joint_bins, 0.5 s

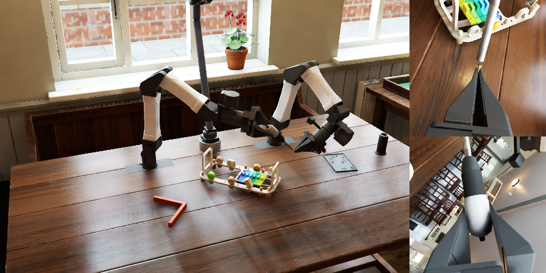R joints 52 3 120 -26 89 39, 347 122 219, 59 80 -13, -58 53 62, 34. L joints -23 15 116 74 44 65, 327 251 104, 1 -77 -64, -99 -10 10, 2. Camera 1708 -642 952, -84 30 -44, 34 94 -1

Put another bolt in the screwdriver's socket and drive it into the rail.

128 128 128 128 128 128 82 129 132 124 132 123 120 0
